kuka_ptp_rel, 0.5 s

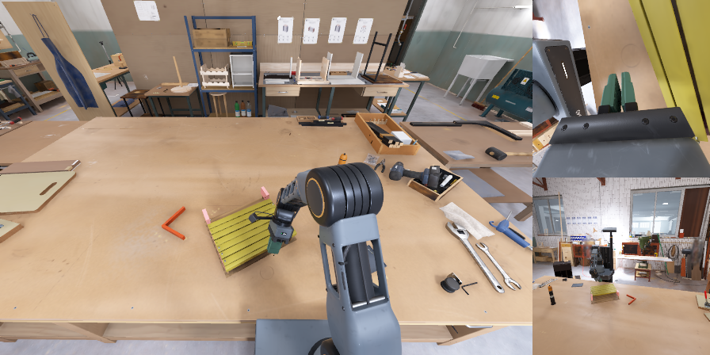R joints -13 33 111 24 64 79, 387 145 869, -48 26 -84, 88 19 -44, 6. Torso joints 470. Base. Camera 25 167 1507, 76 1 -65, 1 -100 0

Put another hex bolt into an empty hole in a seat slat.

PTP_REL {A1 -21.12, A2 4.07, A3 -14.14, A4 -21.14, A5 1.36, A6 22.87}
GRIP(0.1)
